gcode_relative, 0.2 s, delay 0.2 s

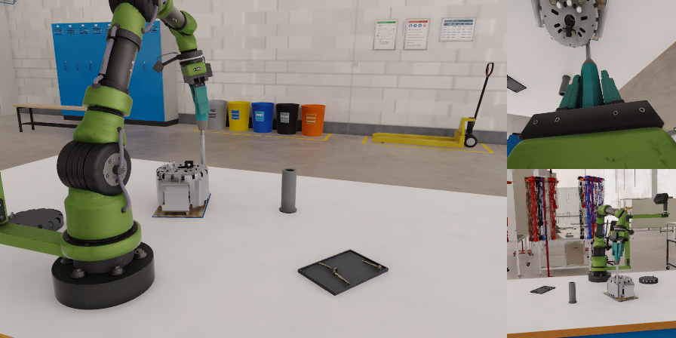R 471 35 263, 13 -16 -98, 77 63 0, 36. Camera -504 -452 383, 91 31 -26, 33 -94 1

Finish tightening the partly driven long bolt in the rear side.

G91 G1 X-24.4 Y10.8 Z6.9 A0.7 B0.1 C0.0 S26.1
